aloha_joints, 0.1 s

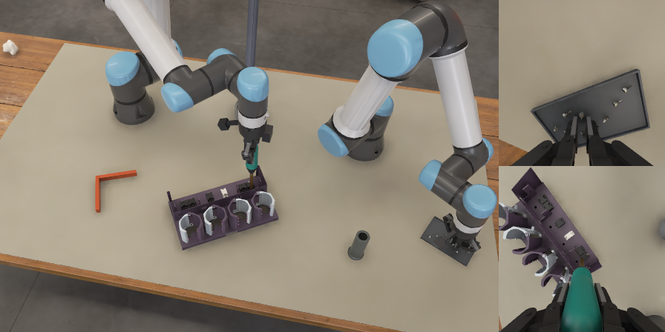R joints 48 11 98 109 90 -38, 332 76 972, -1 0 -100, -100 9 1, 36. L joints -51 13 131 146 102 77, 400 711 791, -13 16 -98, -78 -63 0, 10. Camera 1122 219 2011, -58 -11 -81, -19 98 0
[-0.895, 0.229, 2.278, 2.549, 1.774, 1.352, 0.12, 0.831, 0.189, 1.716, 1.905, 1.571, -0.655, 0.42]

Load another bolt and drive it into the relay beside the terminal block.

[-0.895, 0.229, 2.278, 2.550, 1.774, 1.352, 0.00, 0.831, 0.192, 1.720, 1.910, 1.571, -0.655, 0.31]
